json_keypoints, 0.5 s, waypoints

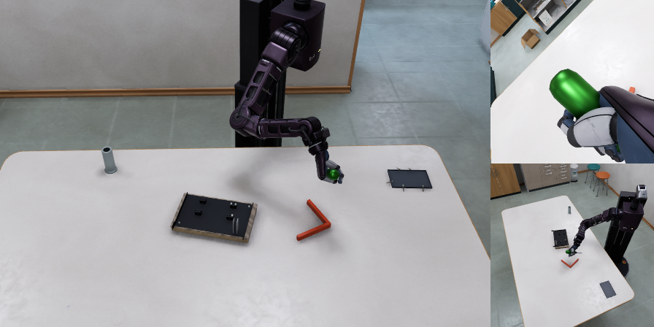R 467 -473 216, 91 21 -37, -5 -82 -57, 0, tips 30 54 86, 17 31 58, 4 29 57, -7 26 53, -18 26 52. Base. Camera 819 -1646 1328, -39 64 -66, 85 53 1
{"arm": {"points": [358.2, -497.7, 260.8, 467.3, -464.6, 222.1, 466.4, -480.9, 210.7], "thumb": [29.5, 53.8, 86.2], "index": [16.6, 30.8, 57.7], "middle": [4.2, 29.4, 57.4], "ring": [-7.5, 25.9, 52.7], "little": [-18.3, 25.6, 51.9]}, "base": [0.0, 0.0, 0.000]}

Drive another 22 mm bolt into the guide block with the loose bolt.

{"arm": {"points": [489.4, -370.7, 211.7, 595.6, -323.6, 180.2, 595.6, -337.4, 165.8], "thumb": [28.7, 55.2, 84.6], "index": [16.9, 38.8, 45.7], "middle": [4.2, 40.4, 50.4], "ring": [-9.5, 35.8, 46.6], "little": [-18.1, 33.4, 39.7]}}
